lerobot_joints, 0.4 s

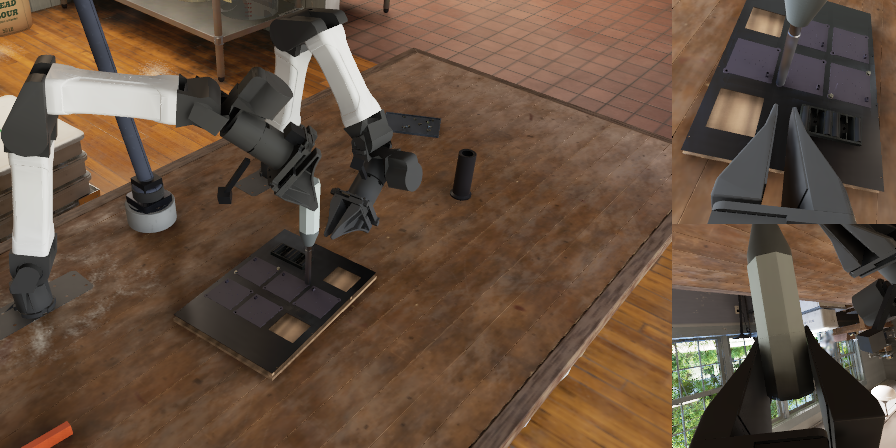R joints 48 11 86 30 90 0, 387 62 207, 53 59 -61, -74 67 0, 34. L joints -1 10 132 23 31 107, 372 138 86, 15 -85 -50, -99 -17 0, 12. Camera 1034 -653 883, -51 62 -60, 75 66 4
{"right_j1.pos": 48.0, "right_j2.pos": 11.2, "right_j3.pos": 86.3, "right_j4.pos": 30.4, "right_j5.pos": 90.1, "right_j6.pos": -0.2, "right_grip.pos": 45, "left_j1.pos": -1.1, "left_j2.pos": 10.5, "left_j3.pos": 132.2, "left_j4.pos": 22.6, "left_j5.pos": 31.4, "left_j6.pos": 107.0, "left_grip.pos": 16}

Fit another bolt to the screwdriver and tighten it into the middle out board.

{"right_j1.pos": 44.7, "right_j2.pos": 11.7, "right_j3.pos": 85.7, "right_j4.pos": 30.8, "right_j5.pos": 85.1, "right_j6.pos": 0.7, "right_grip.pos": 32, "left_j1.pos": -1.1, "left_j2.pos": 10.5, "left_j3.pos": 132.3, "left_j4.pos": 22.6, "left_j5.pos": 31.4, "left_j6.pos": 107.0, "left_grip.pos": 16}
